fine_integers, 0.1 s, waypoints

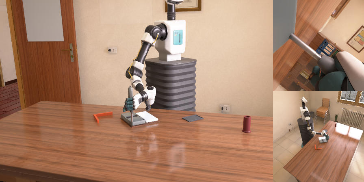R 302 -631 130, -44 -89 -12, 89 -42 -15, 0, tips 35 64 103, 20 38 68, 5 37 68, -9 33 64, -22 31 61. Base. Camera 1779 -1394 653, -83 49 -25, 52 85 -4
30221,-63083,12992,15971,11688,-15585,0,3502,6370,10264,2002,3775,6797,530,3675,6810,-949,3280,6384,-2200,3094,6140,0,0,0

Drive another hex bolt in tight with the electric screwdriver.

30141,-62976,12691,16036,11710,-15557,0,3445,6484,10180,2057,4556,5877,490,4554,5795,-1097,4268,5163,-2096,3971,4811,-5,15,-9
